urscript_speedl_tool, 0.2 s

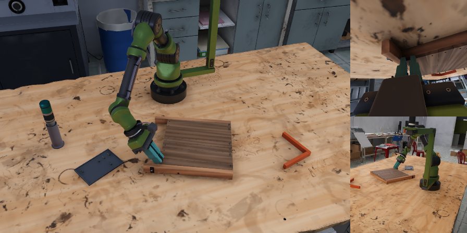R -59 812 755, 55 82 -17, 30 -1 95, 10. Camera 857, 0 64 77, 100 0 0

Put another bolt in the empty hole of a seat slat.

speedl(in_tool([-0.006, 0.001, -0.016, 0.00, 0.00, 0.00]), a=5)
rq_move(197)
